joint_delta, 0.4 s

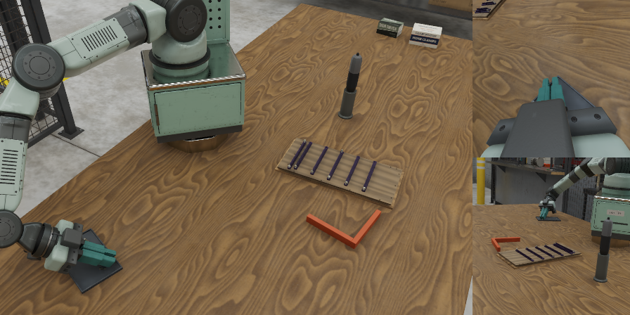R joints 65 90 42 60 -6 75 -121, 433 -270 24, 6 81 -59, 98 -16 -12, 6. Camera 1068 -148 809, -74 19 -65, 24 97 1

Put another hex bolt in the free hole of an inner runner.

R503488502516502495505494
